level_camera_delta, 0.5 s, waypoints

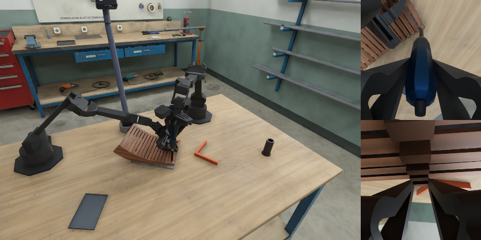R 5 700 806, 69 71 -13, 18 0 98, 17. L -13 539 716, -16 98 -15, 71 0 -70, 27. Camera 751, 2 54 84, 100 -4 0

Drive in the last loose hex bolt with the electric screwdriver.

R500499500500499501491 L510506503499500503491
